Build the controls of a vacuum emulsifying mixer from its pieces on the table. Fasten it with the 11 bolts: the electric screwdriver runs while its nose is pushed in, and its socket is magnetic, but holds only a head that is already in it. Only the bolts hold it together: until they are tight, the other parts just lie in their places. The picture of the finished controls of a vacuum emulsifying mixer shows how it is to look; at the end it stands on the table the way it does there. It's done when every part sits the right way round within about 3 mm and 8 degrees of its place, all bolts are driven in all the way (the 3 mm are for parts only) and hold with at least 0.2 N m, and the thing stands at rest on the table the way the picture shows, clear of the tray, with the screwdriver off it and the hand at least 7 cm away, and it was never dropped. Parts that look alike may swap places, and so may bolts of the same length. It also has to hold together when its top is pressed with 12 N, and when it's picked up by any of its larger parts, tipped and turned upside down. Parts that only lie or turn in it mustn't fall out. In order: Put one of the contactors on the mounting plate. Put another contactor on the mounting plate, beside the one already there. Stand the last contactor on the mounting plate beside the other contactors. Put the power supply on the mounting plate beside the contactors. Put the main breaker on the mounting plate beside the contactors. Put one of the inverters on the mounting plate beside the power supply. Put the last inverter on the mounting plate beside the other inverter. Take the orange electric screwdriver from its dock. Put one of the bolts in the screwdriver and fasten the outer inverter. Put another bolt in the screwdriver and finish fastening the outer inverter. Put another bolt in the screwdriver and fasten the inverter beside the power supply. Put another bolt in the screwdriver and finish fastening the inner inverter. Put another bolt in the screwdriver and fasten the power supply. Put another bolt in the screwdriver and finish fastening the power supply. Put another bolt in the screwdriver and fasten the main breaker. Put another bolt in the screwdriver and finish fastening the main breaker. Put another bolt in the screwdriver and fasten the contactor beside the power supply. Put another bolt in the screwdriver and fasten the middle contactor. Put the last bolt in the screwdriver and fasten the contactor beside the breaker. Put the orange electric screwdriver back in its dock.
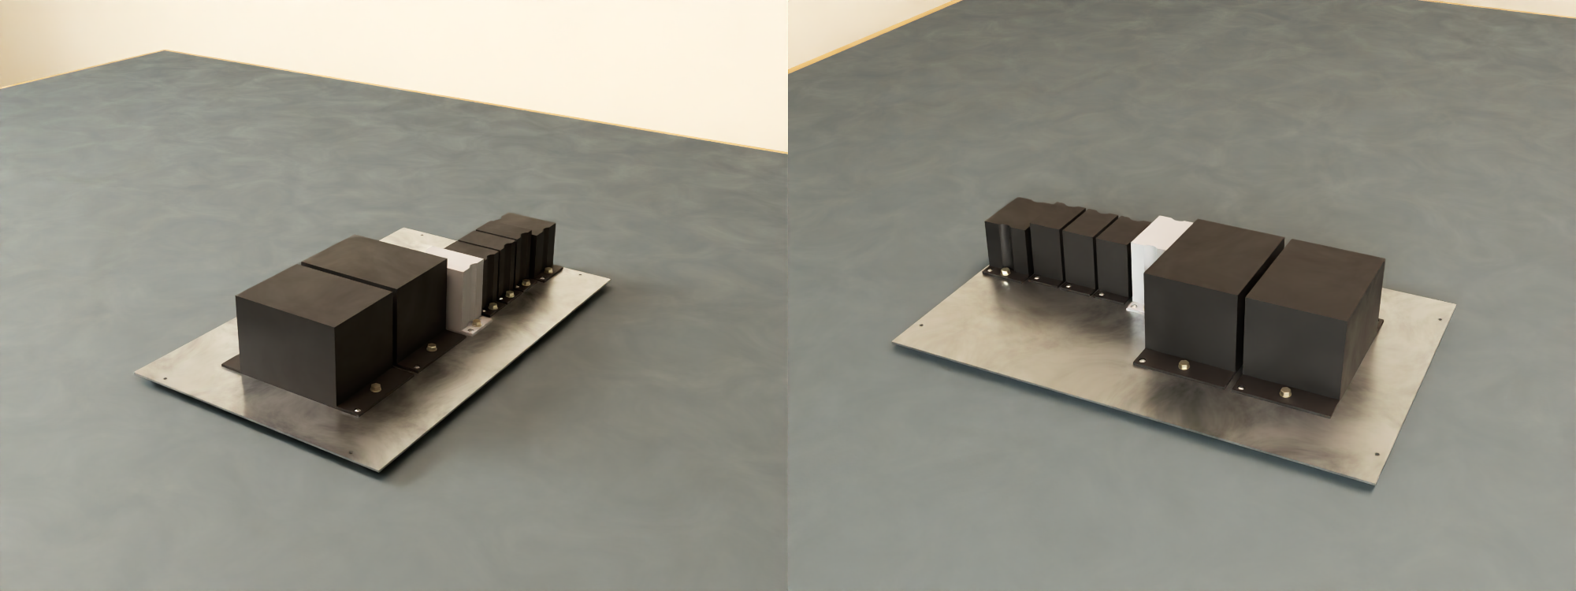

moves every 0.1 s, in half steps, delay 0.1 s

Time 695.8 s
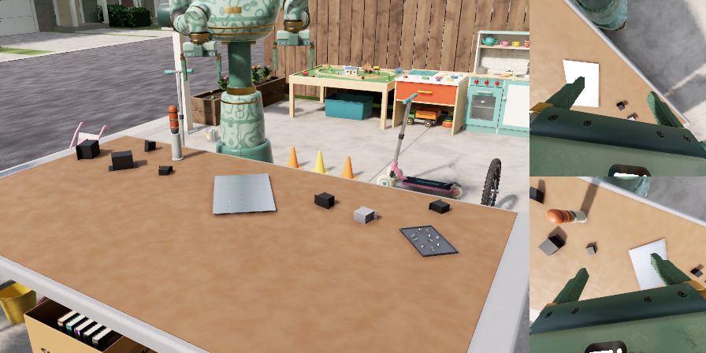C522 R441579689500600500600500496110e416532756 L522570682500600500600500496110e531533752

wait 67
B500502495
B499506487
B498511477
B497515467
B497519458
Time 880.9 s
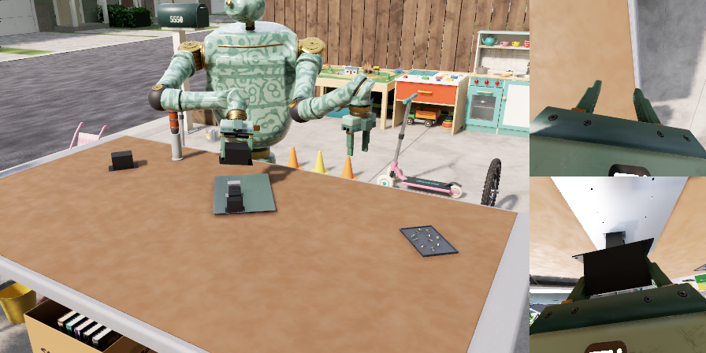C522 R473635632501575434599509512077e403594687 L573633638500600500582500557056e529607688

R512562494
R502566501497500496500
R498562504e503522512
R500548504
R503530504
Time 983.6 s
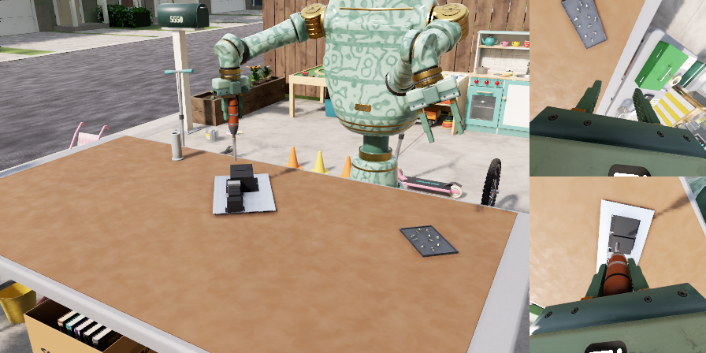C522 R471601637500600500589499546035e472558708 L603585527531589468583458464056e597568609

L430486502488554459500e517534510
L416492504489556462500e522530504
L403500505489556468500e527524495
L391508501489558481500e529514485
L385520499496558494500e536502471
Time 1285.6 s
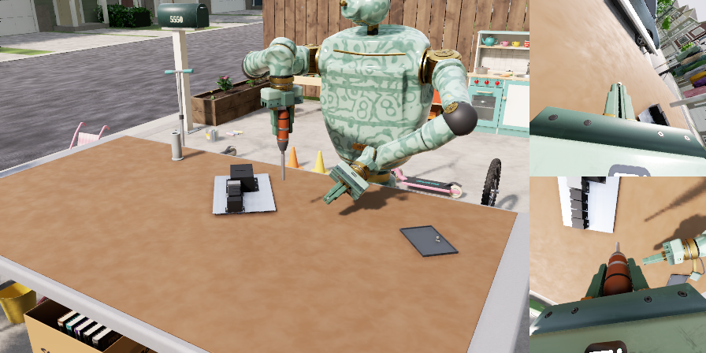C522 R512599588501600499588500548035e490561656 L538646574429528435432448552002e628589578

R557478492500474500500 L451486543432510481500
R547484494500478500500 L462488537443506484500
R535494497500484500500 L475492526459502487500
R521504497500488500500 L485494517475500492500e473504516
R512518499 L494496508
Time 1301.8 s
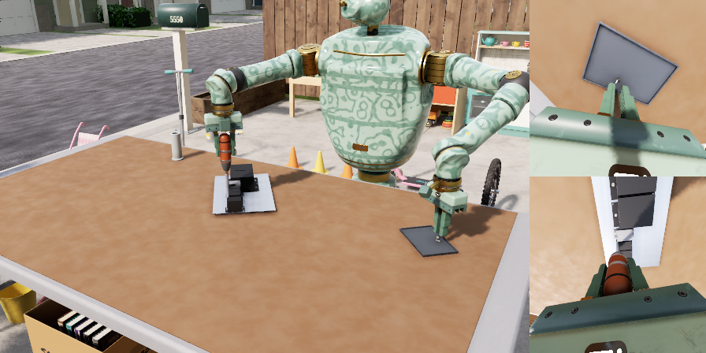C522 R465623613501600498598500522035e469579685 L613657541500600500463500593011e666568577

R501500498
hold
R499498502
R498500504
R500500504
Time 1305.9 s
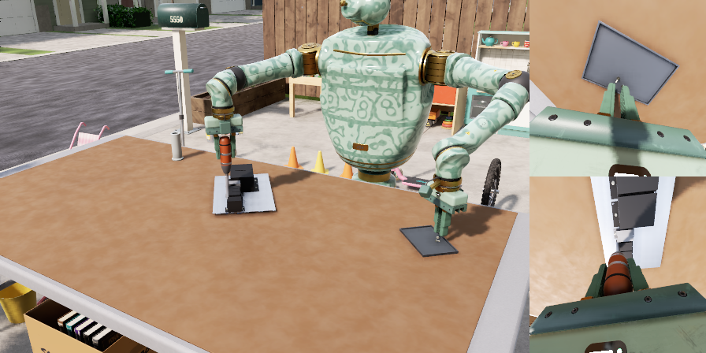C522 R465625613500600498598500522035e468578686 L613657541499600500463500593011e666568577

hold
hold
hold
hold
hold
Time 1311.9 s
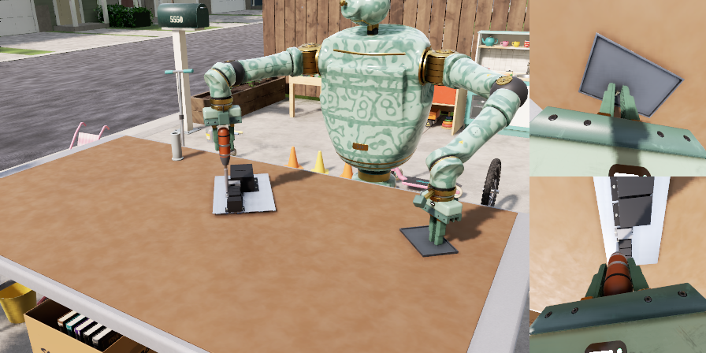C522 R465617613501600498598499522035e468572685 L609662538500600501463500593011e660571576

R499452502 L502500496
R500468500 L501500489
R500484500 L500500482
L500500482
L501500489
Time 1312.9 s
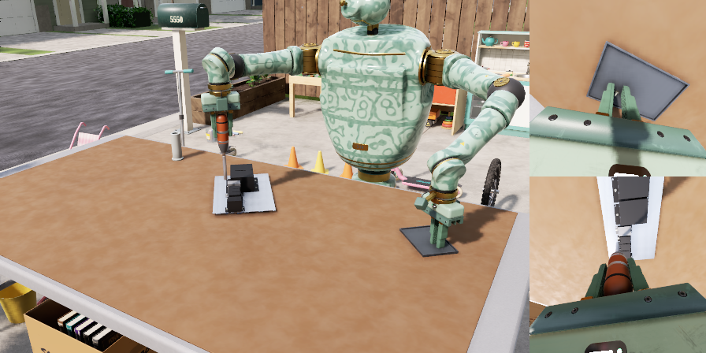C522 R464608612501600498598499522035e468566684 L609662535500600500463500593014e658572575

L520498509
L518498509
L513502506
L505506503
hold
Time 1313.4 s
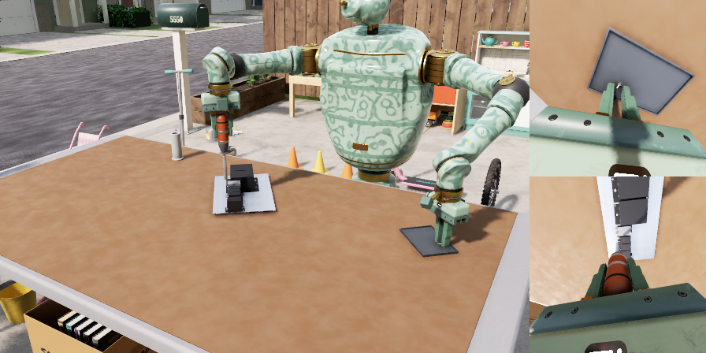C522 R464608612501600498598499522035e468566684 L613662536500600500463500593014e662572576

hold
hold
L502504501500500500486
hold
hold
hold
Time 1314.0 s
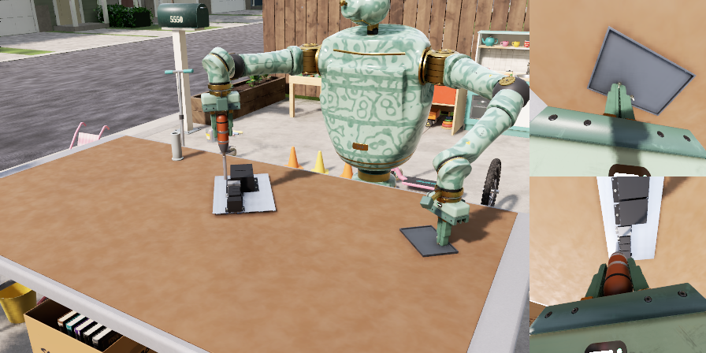C522 R464608613501600498598499522035e468566684 L613662536500600500463500593001e662572576

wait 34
L502502501
L502494501
L501482503
L492472507496500503500
R502496501 L479470512492498507500
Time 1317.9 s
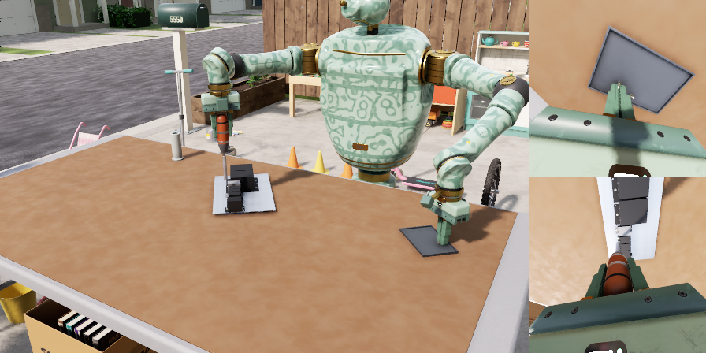C522 R464608612501600499598499522035e468566684 L613661536500600500463500593002e663571576

R507496499500498500500 L462480520488494516500
R516494494500496500500 L444488529483492523500
R529490490500492500500 L425492542475492530500
R540488486500490500500 L408488549469490536500e512502503
R554486479500488500500 L402486553470490541500
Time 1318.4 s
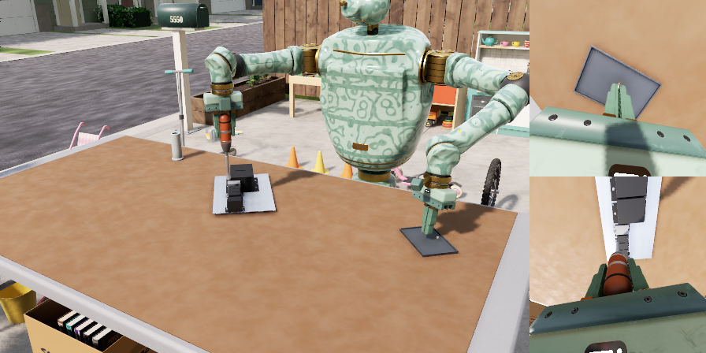C522 R467607611501600499597499525035e469566683 L601656542486598486458507591002e668570578

R566484474500486500500 L399486554470490541500
R574480469500482500500 L398486556471490544500
R574480469500482500500 L400484557471490544500
R577478468500482500500 L401482555471492544500
R577478468498482499500 L403480551471492546500
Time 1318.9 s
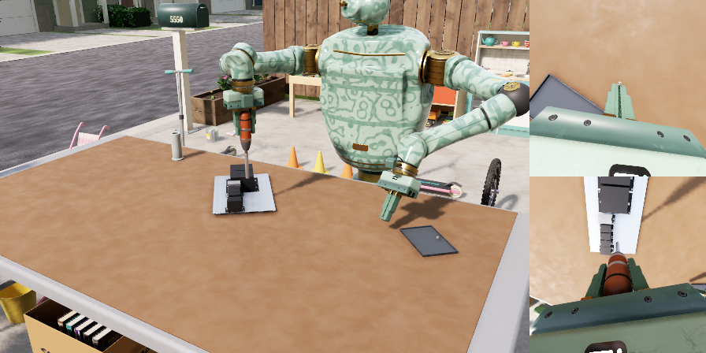C522 R484603604501600499593499538035e473563675 L575653556456580459446513583002e665577578

R578480466498480499500 L404478552471492546500
R578478466500480500500 L404478554471492546500
R578478466500482500500 L405478557471494546500
R577478468498482499500 L406480557471496546500
R577478468498482499500 L409480557473496547500e422584543
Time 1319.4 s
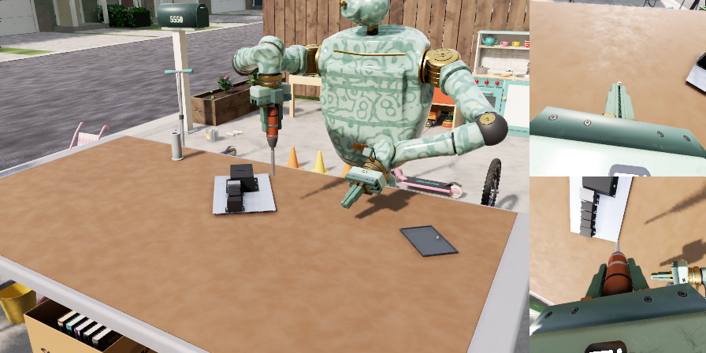C522 R504599595501600499585499553035e483559663 L550648569434545440437509577002e651599581

R574480471499482502500 L414480555475496543500
R567484474499484502500 L426482549478498538500
R559488477498486499500 L441488541481498531500
R544492481498490499500 L459492529488500521500
R528502487500492500500 L476494518492500512500
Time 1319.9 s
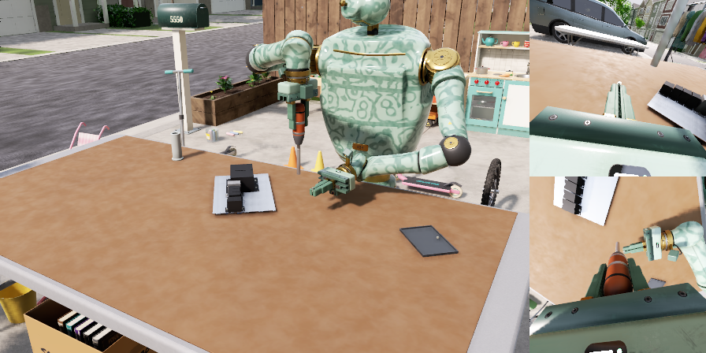C522 R522595588501600499576500565035e494556653 L529643582426507433433501574002e633617592

R517516492
R508524497e502526496 L498500504
R502522501
R502514501
R502504501
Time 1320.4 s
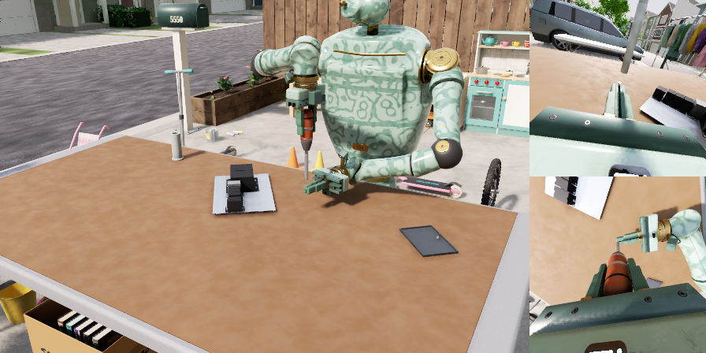C522 R526599586501600499574500568035e497560651 L526642584426501433433500574002e630619594

hold
hold
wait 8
R501500503
R502506501
R503510499
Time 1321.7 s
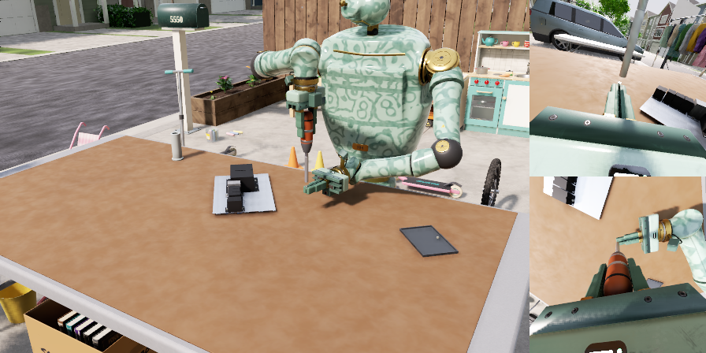C522 R526600586501600499574500568035e497560651 L526642584426501433433500574002e630619594

R503508499
R502504501
R501504503
R499502502
R498500499
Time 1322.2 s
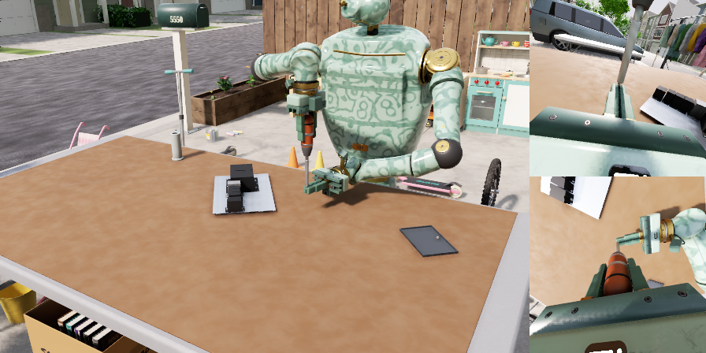C522 R527603585501600499574500568035e497562651 L526642584426501433433500574002e630619594

R498498499 L500496500
R501498503
R502498505
R505498504
R505500503
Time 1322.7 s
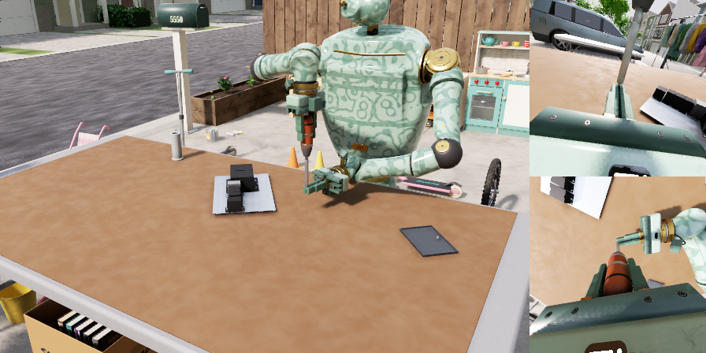C522 R526603585501600499574500568035e497562651 L526642584426501433433500574002e630619594

R504500500 L502498501
R503500499501502498500
R500500500501510498500
R498500504498524499500
R500500504498544499500
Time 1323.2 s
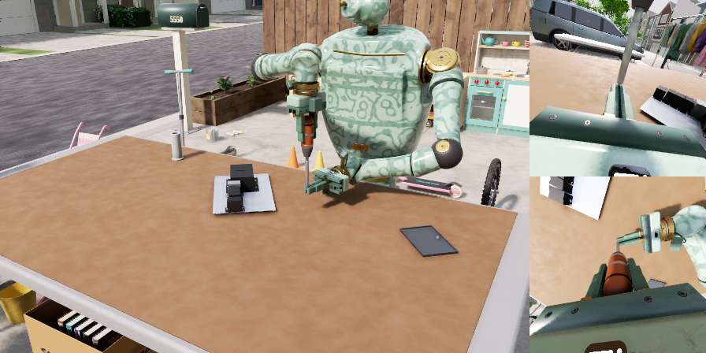C522 R527603585501600499577500564035e498562651 L526643584426501433433500574002e630619594

R499502502500562500500
R502502501500574500500
R502502501500580500500
R501502503500580500500
R501502503500582500500
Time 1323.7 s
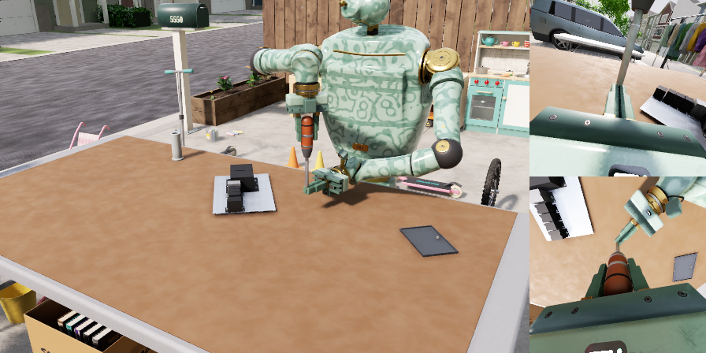C522 R527604585500600498600500508035e497557652 L526643584426501433433500574001e630619594

R501500503500584500500
R501500503500586500500
R501500503500584500500
R502500501500580500500
R502500501502570501500
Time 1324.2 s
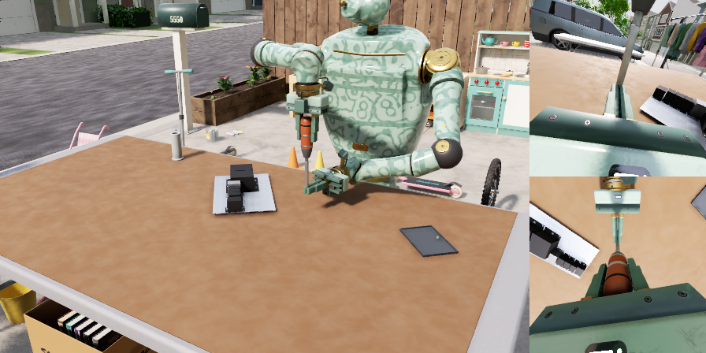C522 R527604585499600498578499438035e497551652 L526643584426501433433500574001e630619594

R502500501502552501500
R501500503500520500500
R501500503500484500500
R501500503500452500500
R501502503502430501500
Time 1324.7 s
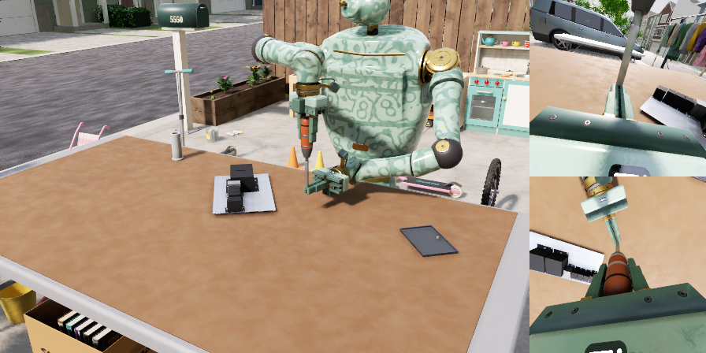C522 R527604585499600498564499423035e498548652 L526642584426501433433500574002e630619594

R499500502502416501500
R499500502500416500500
R499500502500426500500
R501500503500444500500
R502500501500470500500
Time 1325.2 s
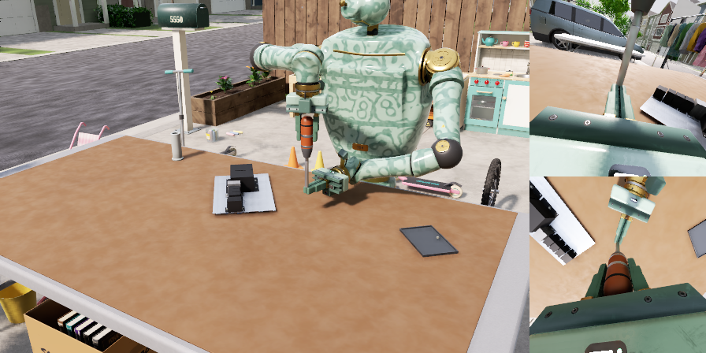C522 R527604585500600498598500479035e497554652 L526642584426501433433500574001e630619594

hold
hold
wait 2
R499500502500496500500
R499498502500488500500
R499498502500478500500
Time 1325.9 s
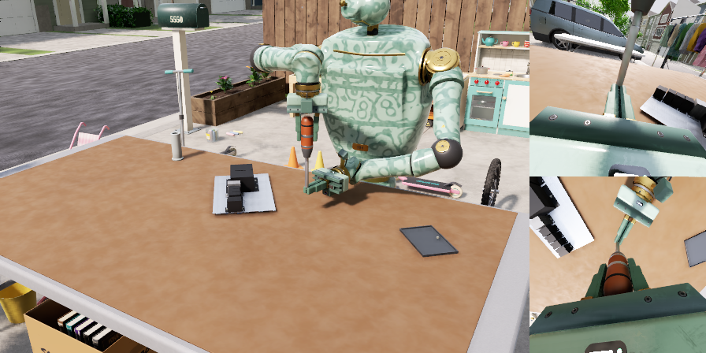C522 R527604585500600498599500489035e497555652 L526643584426501433433500574002e630619594

R500498500500460500500
R500498500500446500500
R500498500500438500500
R500498500500440500500 L501498503499500502500
R501498503500454500500
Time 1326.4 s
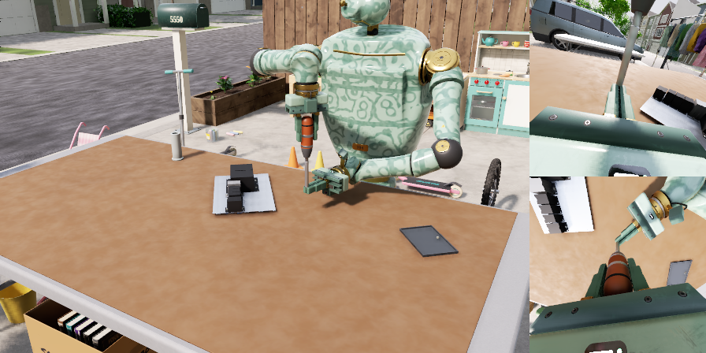C522 R527604585501600498595500531035e497558652 L526642584426501433433500574002e630619594

R501498503500472500500
R502498501500486500500 L500498500
hold
hold
R501496503
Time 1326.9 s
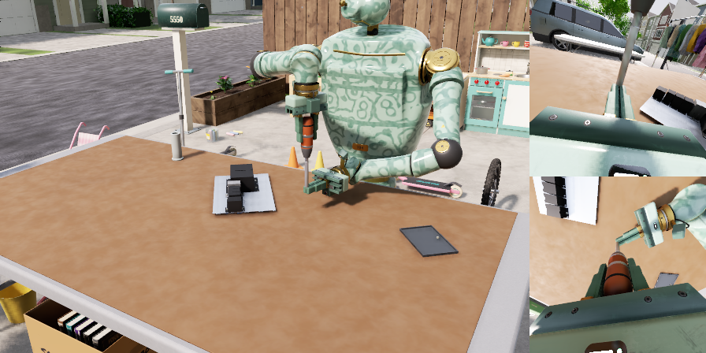C522 R527604585501600499588500548035e497560651 L526642584426500433433500574001e630619595

hold
hold
hold
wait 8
L502500501500500500514
R500498500 L502500501500500500508
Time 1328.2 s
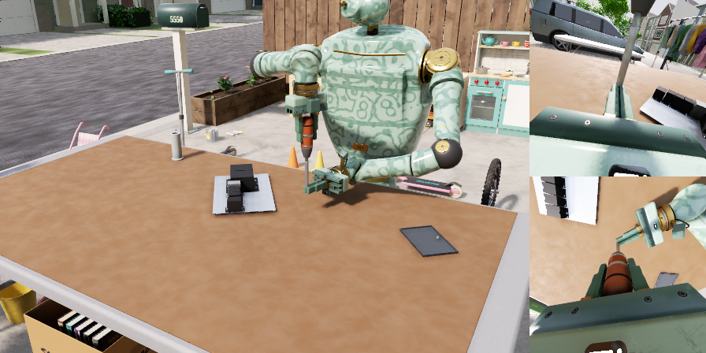C522 R527604585501600499588500548035e497560651 L526642584426500433433500574001e630619595

hold
hold
R501492503 L502498505
R501482503 L510498511
R498472504 L521500517501500498500
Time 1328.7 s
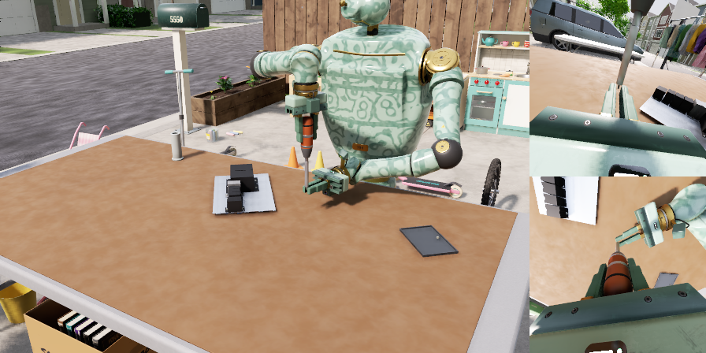C522 R527603585501600499588499548035e497560651 L526642585426500433433500574008e630619595

R493462506 L533502518504500495500
R480466508500502500500 L543506507512500493500e536490488
R463484513500506500500e477500516 L554510484520498485500
R444502520500508500500 L566514463530498479503
R425514527500510500500 L581520450540498472500
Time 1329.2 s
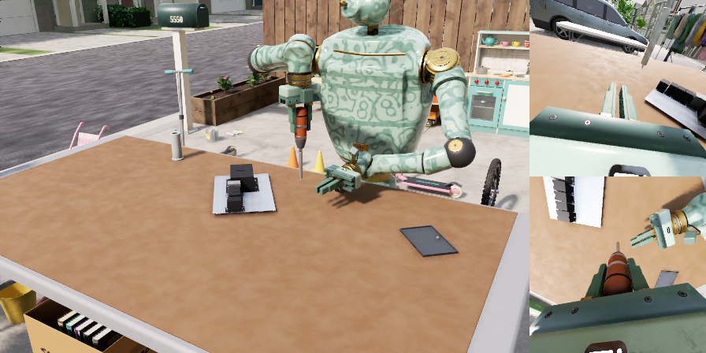C522 R521598587501600499589500546035e495556653 L537644585427514433432497573008e638618592

R412514531500512500500 L594518443543496470500e588424460
R405516537500514500500 L599520445547494467500
R401516537500514500500 L601520446548494465500
R396518537500512500500 L602522449548492465500
R397516535500512500500 L604520449546492464500
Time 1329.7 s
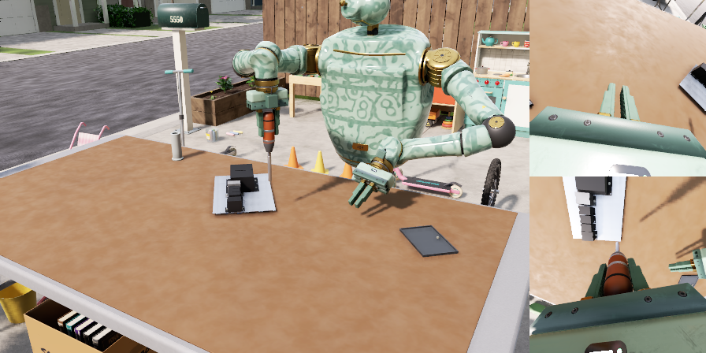C522 R497603595501600498593499536035e481561664 L562650571440558445427488568011e660600583

R398516538500514500500 L606520449546490464500
R405518537501514503500 L606518449545488461500
R411516533499512502500 L604514448545488461500
R425516528500510500500 L604512448545488461500
R442524524500508500500 L607512447543486461500
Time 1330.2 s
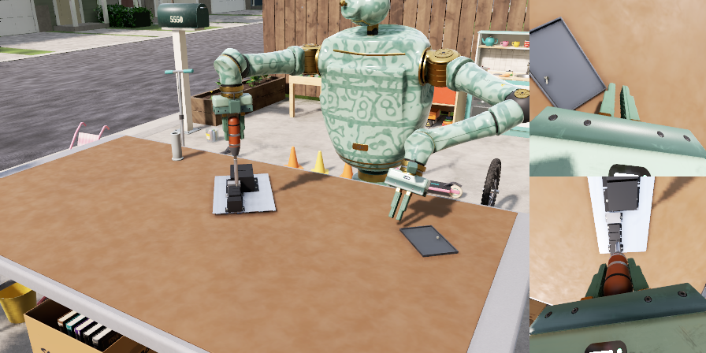C522 R472608604501600498597500525035e473565676 L589655558468590471417489555011e674582582

R464534516 L602510453540486462500
R485548508 L585506461533488467500e483480490
R496548503 L566504469526492473500
R502536501 L545502479516494481500
R503520499 L527500489510498489500
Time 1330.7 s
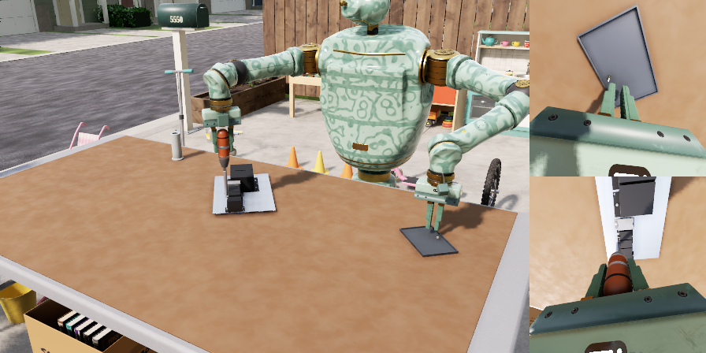C522 R465619607501600498597500522035e471571679 L611657548496600498411498545011e673575581

R502506501
hold
hold
R502496501 L502500501
hold
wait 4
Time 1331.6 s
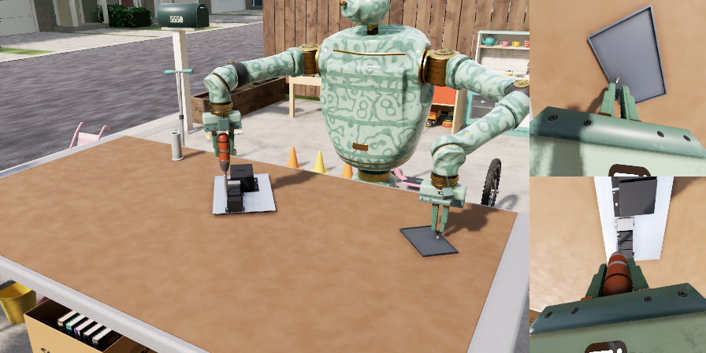C522 R465621606501600498597500522035e471573679 L613657547500600500410499544011e672575580

hold
hold
hold
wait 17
R504498502
R506498501
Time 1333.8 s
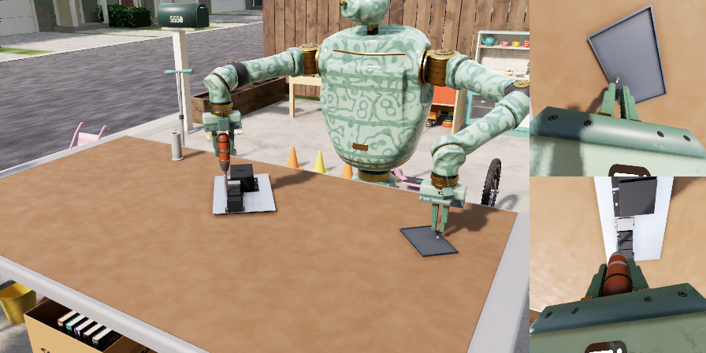C522 R465621606501600498597500522035e471573679 L613657547500600500410499544011e672575580

R506500501
R504502500
R502504501
R501504503
R501502503
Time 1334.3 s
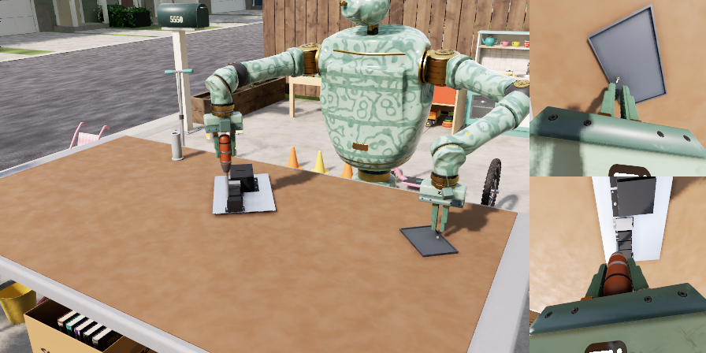C522 R466622606501600498597500522035e471573679 L613657547500600500410499544011e672575580

R501502503
R502500501
R503500499
R501500498
R500500500
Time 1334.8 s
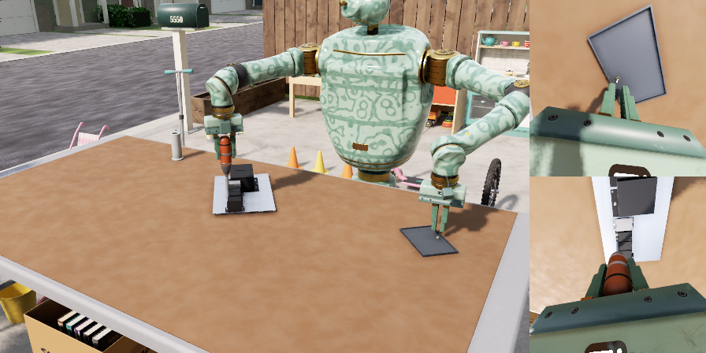C522 R466623606500600498597500522035e471574680 L613657547500600500410499544011e672575580

R499500502
hold
R498500504
R500500504
L500498500
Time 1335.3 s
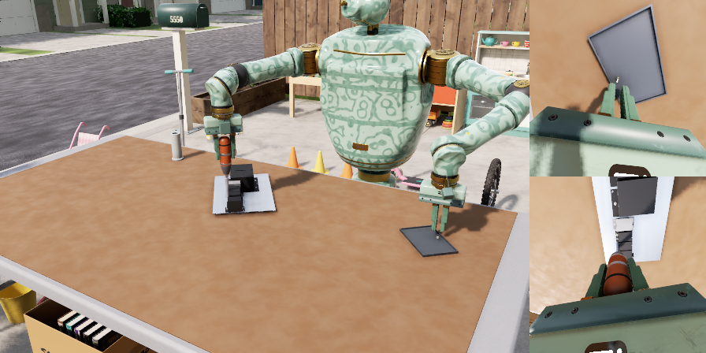C522 R466624606501600498597500522035e471574680 L613657547499600500410499544011e672575580

R502500501
hold
hold
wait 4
R500504500
R500508500
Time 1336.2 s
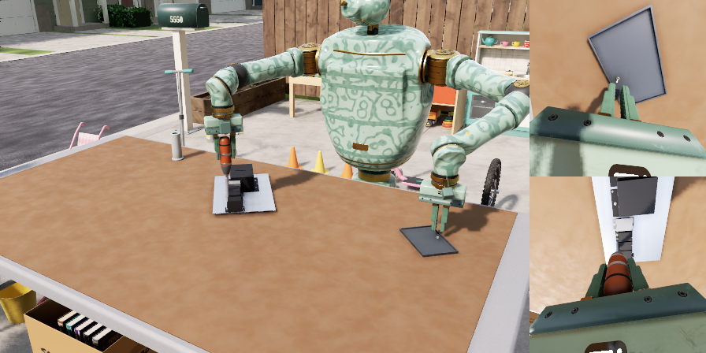C522 R466624606500600498597500522035e471574680 L613657547499600500410499544011e672575580

R502510501
R501510503
R499510502
hold
R500508500
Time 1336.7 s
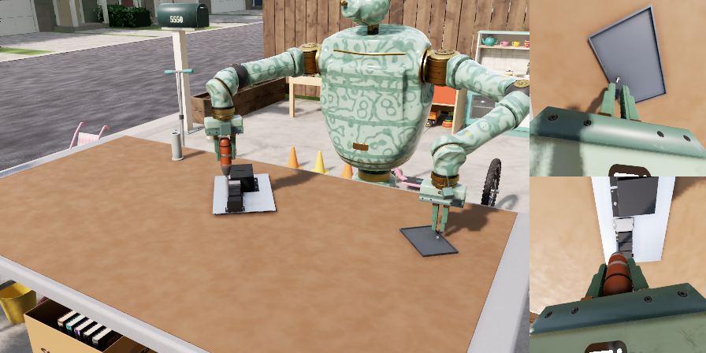C522 R466624607501600498597500522035e471575680 L613657547499600500410499544011e672575580

hold
R502508501
hold
hold
R499510502
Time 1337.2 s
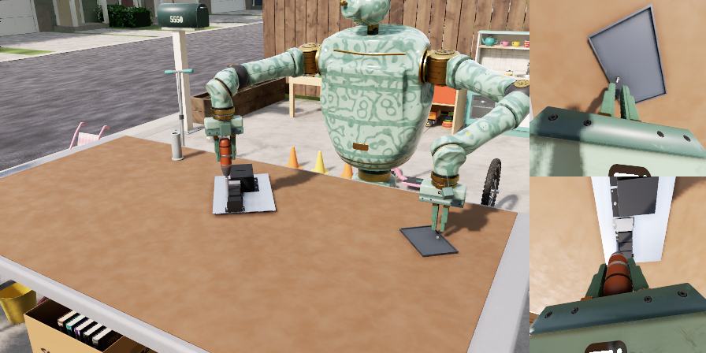C522 R466625606500600498597500522035e471575680 L613657547499600500410499544011e672575580

hold
hold
hold
hold
hold
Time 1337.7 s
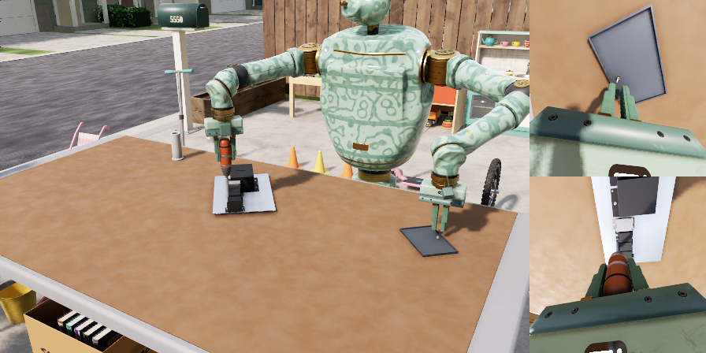C522 R466625606501600498597500523035e471575680 L613657547499600500410499544011e672575580

hold
hold
R500508500
R500510500
hold
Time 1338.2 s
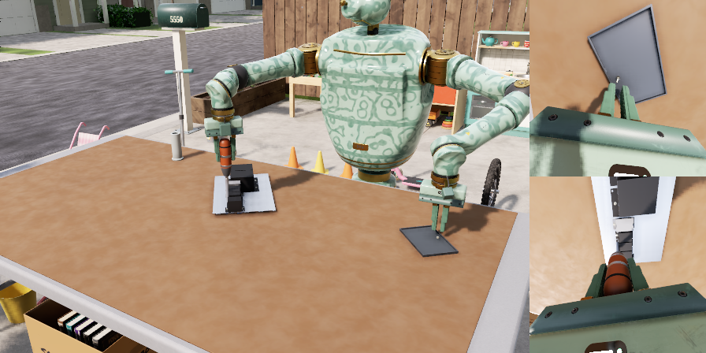C522 R466625606501600498597500522035e471575680 L613657547499600500410499544011e672575580

hold
hold
hold
hold
hold
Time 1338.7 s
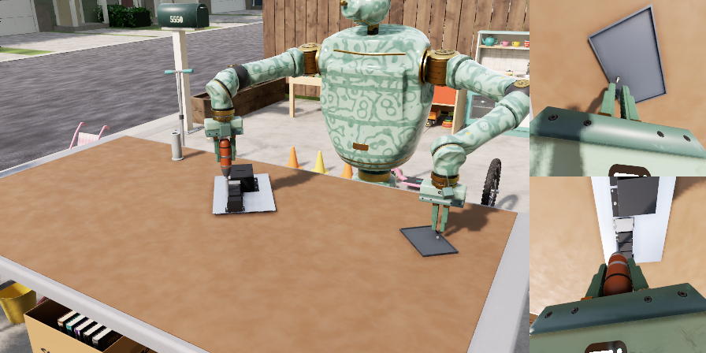C522 R466625606501600498597500522035e471575679 L613657547499600500410499544011e672575580

hold
R501510503
hold
hold
hold
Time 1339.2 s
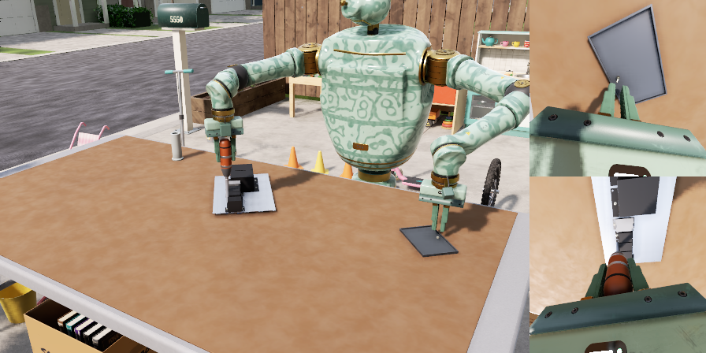C522 R466625606500600498597500523035e471575680 L613657547499600500410499544011e672575580

hold
hold
hold
Re504518497
hold
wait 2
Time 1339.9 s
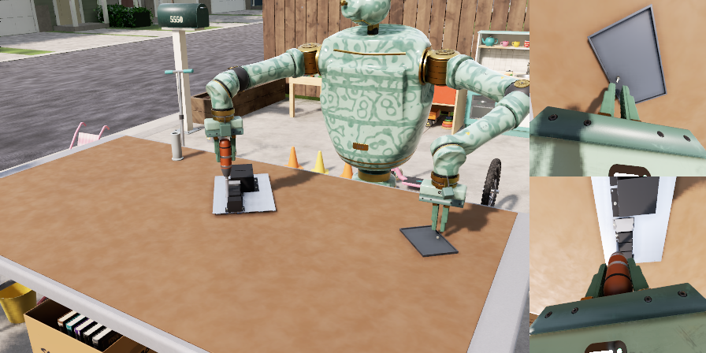C522 R466625606500600498597500522035e471577679 L613657547499600500410499544011e672575580

hold
hold
hold
hold
hold
